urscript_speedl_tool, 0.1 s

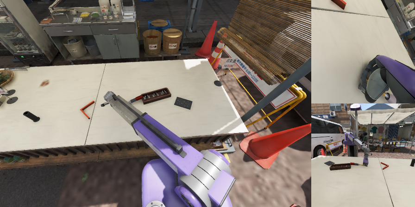R -319 896 606, 27 94 -19, -30 27 91, 0, tips 18 43 103, 20 54 102, 7 33 75, -8 29 67, -17 30 60. Base. Head -5 54. Camera 1653, 0 81 59, 100 0 0

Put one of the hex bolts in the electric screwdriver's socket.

speedl(in_tool([0.009, -0.008, -0.002, 0.30, 0.06, 0.06]), a=5)
rq_move(255)
set_thumb([0.000, 0.000, 0.000])
set_index([0.000, 0.000, 0.000])
set_middle([0.000, 0.000, 0.000])
set_ring([0.000, 0.000, 0.000])
set_little([0.000, 0.000, 0.000])
set_base([0.000, 0.000, 0.00])
set_head([0.00, 0.00])
